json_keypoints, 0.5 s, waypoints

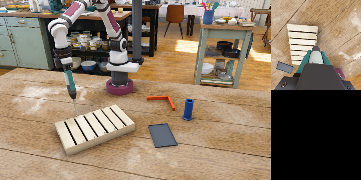R 390 -97 966, -4 4 -100, -73 -69 0, 35. Camera 1113 360 1376, -86 -20 -47, -23 97 0
{"arm": {"points": [394.4, -102.2, 1085.6, 409.8, -78.3, 965.8, 370.0, -116.0, 965.7]}}

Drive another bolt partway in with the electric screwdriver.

{"arm": {"points": [387.5, -94.7, 1080.7, 395.5, -87.4, 960.7, 380.2, -101.9, 960.7]}}
